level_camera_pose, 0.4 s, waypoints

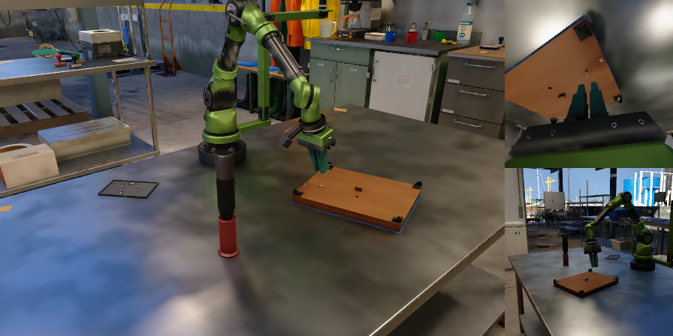R 183 446 1011, 24 95 19, -62 0 78, 11. Camera 534, -1 40 91, 100 2 0
R546611503524595519438500578011

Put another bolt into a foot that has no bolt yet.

R547616503532591526437500577011
